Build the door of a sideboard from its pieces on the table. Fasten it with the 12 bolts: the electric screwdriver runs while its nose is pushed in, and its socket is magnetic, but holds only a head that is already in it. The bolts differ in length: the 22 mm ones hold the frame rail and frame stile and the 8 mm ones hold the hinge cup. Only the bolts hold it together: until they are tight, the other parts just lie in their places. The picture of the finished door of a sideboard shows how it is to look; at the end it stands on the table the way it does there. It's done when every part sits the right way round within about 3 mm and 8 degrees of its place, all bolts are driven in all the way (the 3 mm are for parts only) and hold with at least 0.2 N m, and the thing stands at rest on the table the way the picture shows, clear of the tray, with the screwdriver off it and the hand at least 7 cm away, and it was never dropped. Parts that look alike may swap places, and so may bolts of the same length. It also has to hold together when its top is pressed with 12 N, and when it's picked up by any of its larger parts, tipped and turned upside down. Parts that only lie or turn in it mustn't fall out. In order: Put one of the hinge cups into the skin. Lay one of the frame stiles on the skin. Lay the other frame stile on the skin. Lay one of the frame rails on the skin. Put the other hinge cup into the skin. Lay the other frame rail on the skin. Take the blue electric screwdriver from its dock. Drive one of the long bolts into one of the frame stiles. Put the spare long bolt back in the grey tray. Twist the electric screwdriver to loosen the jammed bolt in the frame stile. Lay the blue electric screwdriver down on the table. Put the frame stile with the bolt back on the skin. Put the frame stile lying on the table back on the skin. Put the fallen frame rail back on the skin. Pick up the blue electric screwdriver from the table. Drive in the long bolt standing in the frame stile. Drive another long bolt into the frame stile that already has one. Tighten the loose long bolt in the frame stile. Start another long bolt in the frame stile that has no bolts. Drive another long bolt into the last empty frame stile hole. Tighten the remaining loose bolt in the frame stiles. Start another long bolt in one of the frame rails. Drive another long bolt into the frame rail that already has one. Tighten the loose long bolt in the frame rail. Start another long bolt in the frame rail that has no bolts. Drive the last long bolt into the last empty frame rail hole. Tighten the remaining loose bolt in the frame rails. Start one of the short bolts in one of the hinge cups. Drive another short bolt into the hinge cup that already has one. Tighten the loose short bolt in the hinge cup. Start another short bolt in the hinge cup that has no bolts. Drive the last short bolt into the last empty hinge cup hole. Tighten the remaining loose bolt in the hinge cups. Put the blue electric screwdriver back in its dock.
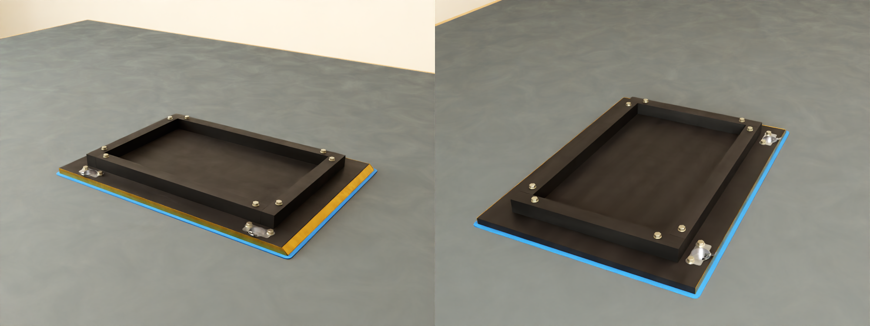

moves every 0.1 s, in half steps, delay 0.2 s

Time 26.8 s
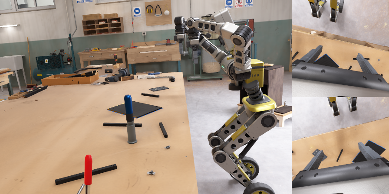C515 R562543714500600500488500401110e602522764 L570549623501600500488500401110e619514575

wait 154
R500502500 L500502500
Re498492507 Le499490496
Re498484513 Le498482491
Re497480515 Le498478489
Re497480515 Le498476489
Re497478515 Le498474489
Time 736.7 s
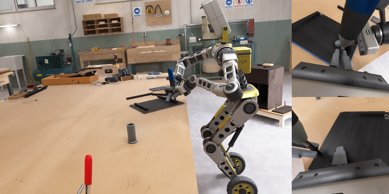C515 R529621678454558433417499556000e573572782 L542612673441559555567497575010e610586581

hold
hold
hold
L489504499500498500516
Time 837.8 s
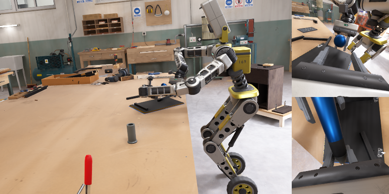C515 R539613681457582463434499575035e566549771 L525599666561522576577506437070e563581613

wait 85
R500496500 L502500499
L502496496e501492492
R497494503 L502488490
R497490505 L503478482
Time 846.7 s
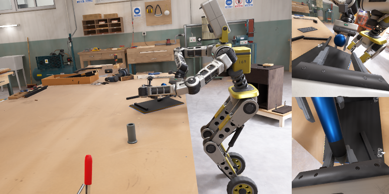C515 R539613681457582463434499575035e566549771 L525599665561522576577506437070e563581614

R495486507 L506472476e506484474
R494484508 L505466472500498500500
R491482508498500501500 L502464475499494498500
R490480506495498504500 L498466489495484494500
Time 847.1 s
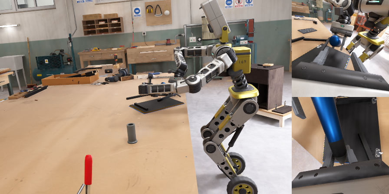C515 R538611682457582463434499575035e566548772 L526594661561522576577506437070e564578610

R487482506494496505500 L497472505491470489500
R481482509492494507500 L494478524488454484500e548496437
R477480507488492508500 L490484538484444479500
R474480507487490509500 L487486543486438475500
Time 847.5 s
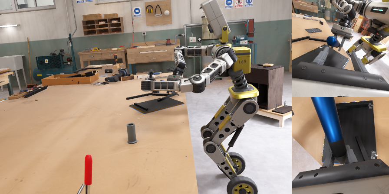C515 R536608684456581461433500574035e567547775 L526588660552523582584500446070e568576602

R475482508489492509500 L485486544491434474500
R475480508489492509500 L484484543495432473500
R476480505489492509500 L486484542499434472500
R474480507489492509500 L486488536502440475500
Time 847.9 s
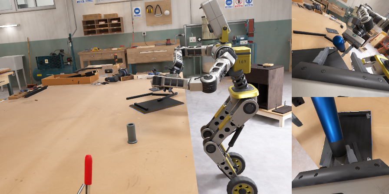C515 R530604685454574451428501569035e569548781 L523584669512526596597478494070e580574588

R474480507488492510500 L488492529504450480500
R472480508488492510500 L491494521505466488500
R474482509489492509500e507494515 L496496514503480492500
R472480508489492509500
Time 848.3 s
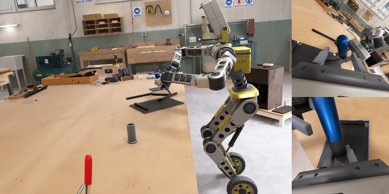C515 R524600686453567442423501564035e571548785 L520582677478526594587462531070e589569581

R474480507489492509500
R475484508489494509500
R475480508488494510500
R478482506489494509500 L500498500
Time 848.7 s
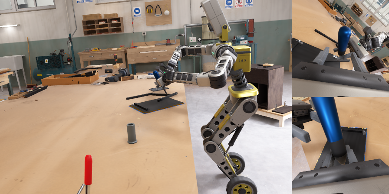C515 R518597688453559435419501559035e572547788 L520582678473526593584460535070e590567580

R480486504491494508500
R487488503494496505500
R493492504497498503500
hold
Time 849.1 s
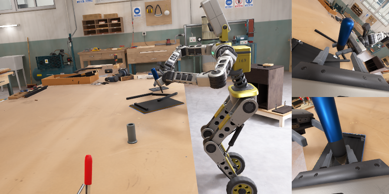C515 R514594689452551429417500556035e573547790 L520582678473526593584460535070e590567580

hold
hold
L500500500500498500500
hold
hold
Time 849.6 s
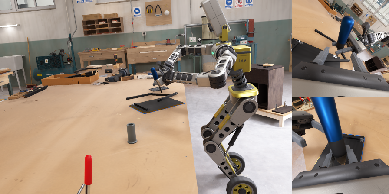C515 R513593689452551428417500555035e573546790 L520582678473526593584460535070e590567580

hold
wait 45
L500498503500500500490
L495498510
L492496515
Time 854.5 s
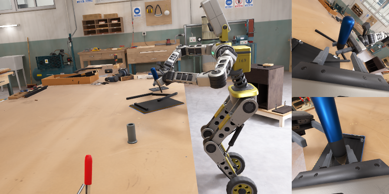C515 R513593689452551428417500555035e573546790 L520582678473526593584460536069e590567580

L487494522
L487494527499502498500
L485492529
L485490529
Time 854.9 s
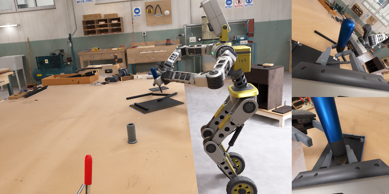C515 R513593689452551428417500555035e573546790 L518581682473526593584460536060e587568582

L485490526
L489492520
L490494516
L491496514
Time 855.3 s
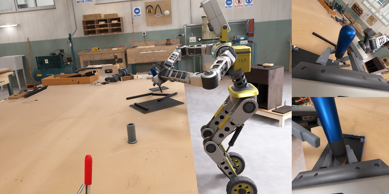C515 R513593689452551428417500555035e573546790 L515579687474526593584459535060e581569586

L493498514
L495498512
L495498510
hold
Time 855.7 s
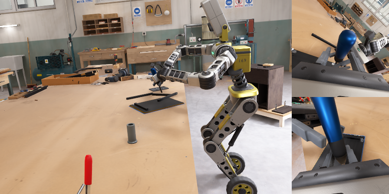C515 R513593689452551428417500555035e573546790 L513579690474526593584459535060e578569588

hold
L500498500500500500460
L500500500500500500460
L500500500500500500460
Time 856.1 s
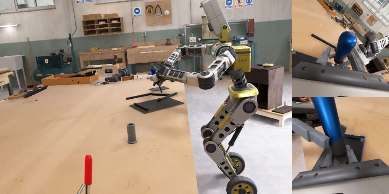C515 R513593689452551428417500555035e573546790 L512578691474526593584459535060e577569589

L497502497498500501490
L499500498498500501490
L499500498498498501490
hold
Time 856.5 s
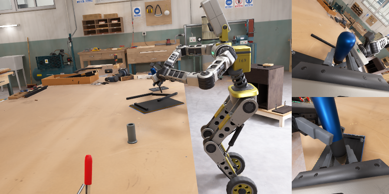C515 R513594689452551428417500555035e573546790 L512578691474526593584459535035e577569589

hold
hold
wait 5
R501498502498500501528
R501498502500500500500
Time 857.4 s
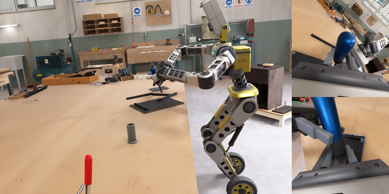C515 R513593689452551428417500555035e573546790 L512578691474526593584459535035e577569589

R501504502 L500496500500500500500
hold
hold
R501498504
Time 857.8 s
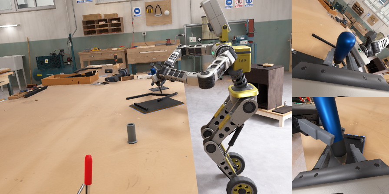C515 R513593689452551428417500555063e573546790 L512579691473527592584460536035e577569589

R507494508
R512488516
R518482527
R523476536
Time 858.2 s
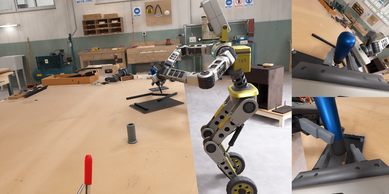C515 R514592690453551428417500555063e574546791 L512578691473527592584460536035e577569589

R527472540
R526474539
R523476533e526472530
R518482524
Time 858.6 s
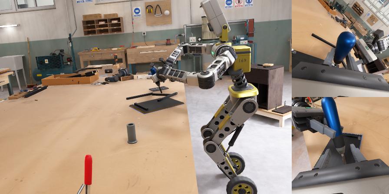C515 R518588697452551428417500555063e578543798 L512578691474527592584460536035e577569589

R512488514
R505496506
hold
hold
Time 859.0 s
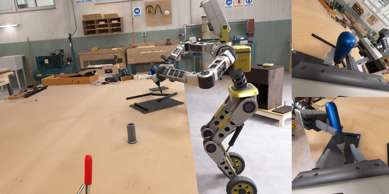C515 R522584703452551428417500555063e583539803 L512578691474527592584460536035e577569589

hold
hold
hold
hold
hold
R501500502
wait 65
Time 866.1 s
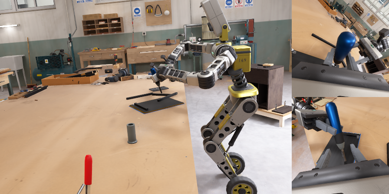C515 R522584703452551428417500555063e583538803 L512578691474527592584460536035e577569589

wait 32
R501500504503500500483 L500496497
R504504517509498498500 L499494490
R509512537518498493500e511452501 L500488479
R511518562529498485500 L501482462
R517522581538496480500 L501476449
R523524594546492476500 L498472443
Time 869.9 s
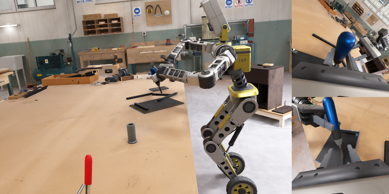C515 R523585705454554430416499554046e585533804 L512578690474528592584460536035e578568588

R527526601549492474500 L498470443
R527522604550492472500 L499470440
R526522607550492472500 L499472440500500503500
R526522607550490472500 L496476440497500505500
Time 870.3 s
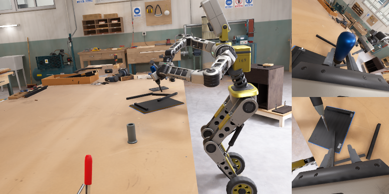C515 R527590726468581451413496550046e589527806 L512572678474527592584459536035e584565583

R525522602547490472500e495478485 L496486440489502515500
R523520591543492473500 L497498442480504528500
R516514573534494478500 L498510443469504540500
R509510550524496488500 L500522442458506549500
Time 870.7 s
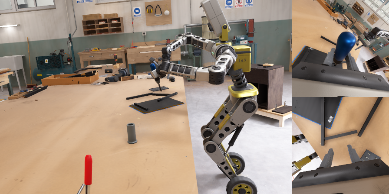C515 R533595748488598481409497542046e590523806 L511568665473530592586465537035e589561579

R505506527513498494500 L499528440452510555500
R502502511 L496528440449514555500
L496526440447518551500
R500502500502500499500 L496524440446520547500
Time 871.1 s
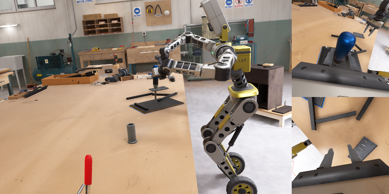C515 R535597759499600498408500539046e589522804 L511571654465542584593502538035e595557575

L497524439444522546500
R500500500 L499526438443524544500
L500526439442526540500
L500528439441528535500
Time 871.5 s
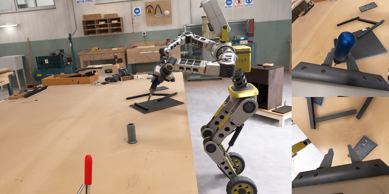C515 R535597760500600500408500539046e589522803 L510578639456560567585551511035e600553573

L499528438439532534500
L499524438438534530500
L499522438437534525500
L500522439436534524500
